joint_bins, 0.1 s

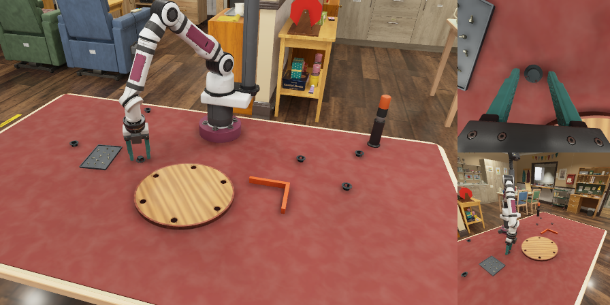R joints 30 42 111 -30 41 -51, 279 -212 20, -20 -11 -97, -46 89 0, 46. Camera 1225 368 724, -81 -22 -54, -27 96 1

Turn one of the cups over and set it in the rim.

135 125 135 149 114 111 148
